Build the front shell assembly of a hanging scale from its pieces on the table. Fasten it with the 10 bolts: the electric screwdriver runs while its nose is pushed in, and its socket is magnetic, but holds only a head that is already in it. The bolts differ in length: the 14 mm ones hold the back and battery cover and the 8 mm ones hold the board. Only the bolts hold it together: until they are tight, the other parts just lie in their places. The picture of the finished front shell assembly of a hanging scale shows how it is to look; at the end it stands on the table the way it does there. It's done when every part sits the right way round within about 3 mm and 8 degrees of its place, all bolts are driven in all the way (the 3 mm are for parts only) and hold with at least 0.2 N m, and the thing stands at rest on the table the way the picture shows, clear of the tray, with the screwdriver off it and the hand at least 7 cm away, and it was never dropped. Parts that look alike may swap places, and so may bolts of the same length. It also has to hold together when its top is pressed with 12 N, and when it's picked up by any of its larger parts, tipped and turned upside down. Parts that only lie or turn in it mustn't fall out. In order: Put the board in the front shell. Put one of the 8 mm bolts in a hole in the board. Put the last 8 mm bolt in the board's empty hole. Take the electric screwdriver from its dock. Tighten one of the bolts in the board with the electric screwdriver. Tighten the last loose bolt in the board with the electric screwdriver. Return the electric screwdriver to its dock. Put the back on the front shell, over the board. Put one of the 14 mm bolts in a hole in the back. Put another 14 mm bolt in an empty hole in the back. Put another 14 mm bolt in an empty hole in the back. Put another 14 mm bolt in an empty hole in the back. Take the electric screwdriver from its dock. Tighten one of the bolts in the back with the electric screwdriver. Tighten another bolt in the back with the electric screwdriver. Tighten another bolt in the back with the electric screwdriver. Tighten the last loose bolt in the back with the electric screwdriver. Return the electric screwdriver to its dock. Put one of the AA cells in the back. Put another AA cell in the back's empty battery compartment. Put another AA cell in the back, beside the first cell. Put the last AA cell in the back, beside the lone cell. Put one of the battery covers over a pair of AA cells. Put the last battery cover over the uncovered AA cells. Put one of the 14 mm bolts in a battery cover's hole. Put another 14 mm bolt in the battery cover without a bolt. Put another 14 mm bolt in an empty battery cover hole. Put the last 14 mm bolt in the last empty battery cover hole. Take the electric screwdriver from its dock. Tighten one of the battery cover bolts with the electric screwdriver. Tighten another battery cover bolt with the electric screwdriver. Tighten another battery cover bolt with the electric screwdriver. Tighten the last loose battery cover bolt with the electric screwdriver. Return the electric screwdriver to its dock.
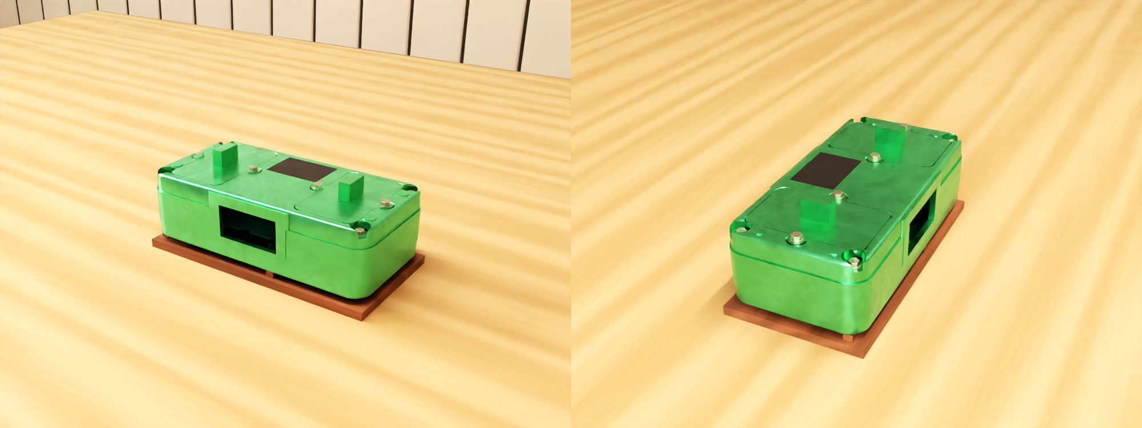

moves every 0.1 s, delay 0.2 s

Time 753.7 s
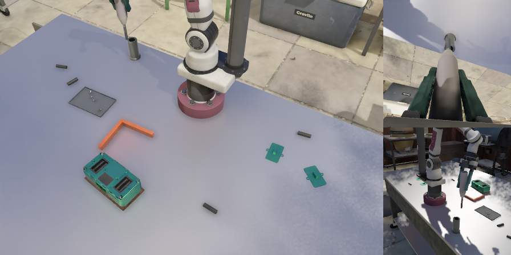C552 R433677521508595531402501522038

R493502446496483500500
R493502446496482500500
R494502446496482500500
R494502445497482500500
R494501446497482501500
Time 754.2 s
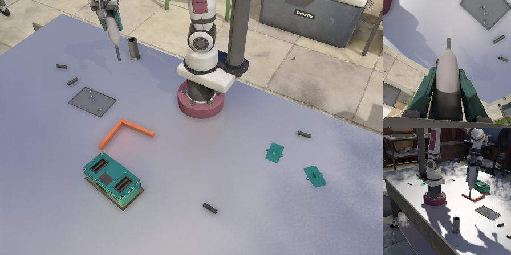C552 R430679492499596527401502489038

R495501446497482501500
R496501445498482501500
R495500445499482501500
R495499445499482501500
R495500445499482501500
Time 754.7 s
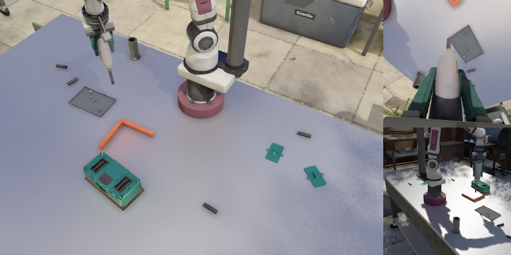C552 R427679463488596525410500457038

R495500446499482501500
R496500446499482501500
R497500445500482501500
R498501445501482502500
R498503447501483502500
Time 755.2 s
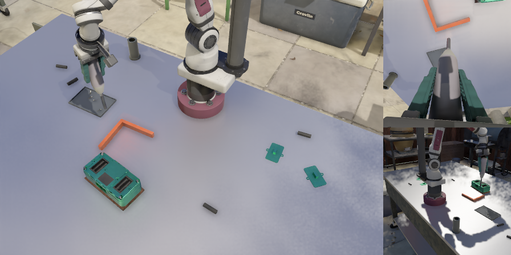C552 R425679434479596521428500430038

R499505451501484502500
R500508456501486501500
R501512466500489501500
R501514476500492501500
R500514485
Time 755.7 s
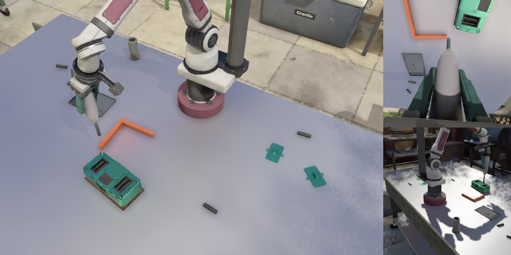C552 R424683410472594517449500414038

R500514492500498500500
R500512496
R500509498
hold
hold
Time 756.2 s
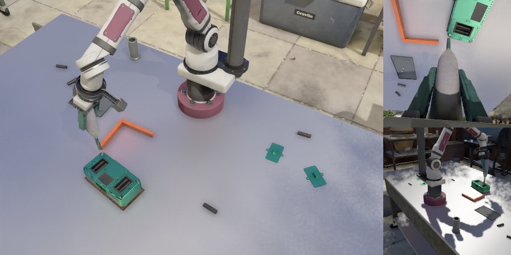C552 R424690405470594516453501412038

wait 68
R501500500
R501501499
R501502498
R501503498
R501504498
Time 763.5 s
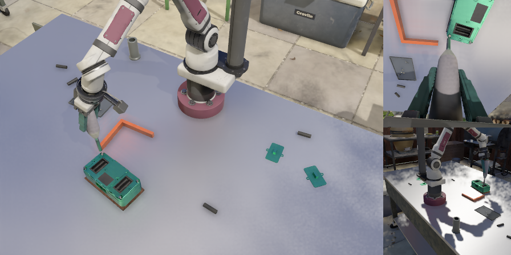C552 R425691405470594516453500412038

R501504499
R501503499
R501502499
R501502500
R501501501
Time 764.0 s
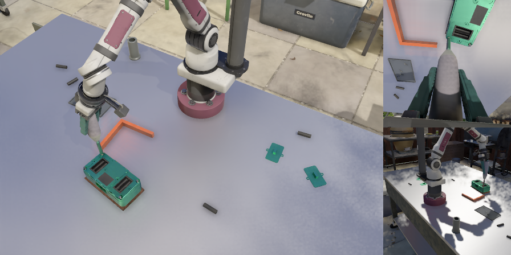C552 R425694404470594516453500412038

R500501501
R500500501
R500501501
R500502500
R500503500
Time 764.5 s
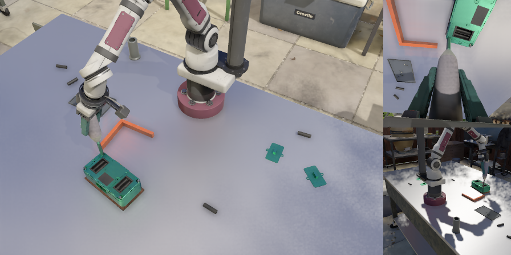C552 R425694404470594516453500412038

R500503500
R500503500
R500503500
R500503500
R500503500
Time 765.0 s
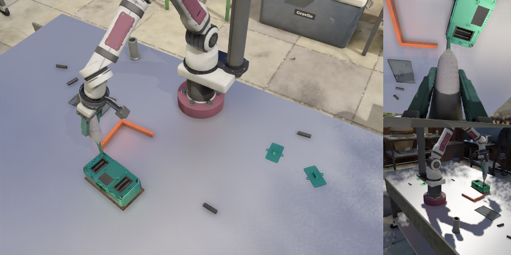C552 R425695404470594516453500412038

R500503500
R500503500
R500504500
hold
hold
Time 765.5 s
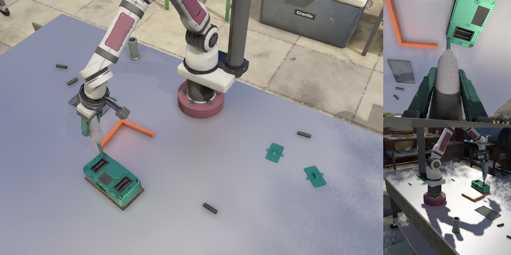C552 R425695404470594516453501412038

hold
R500504500
hold
hold
hold
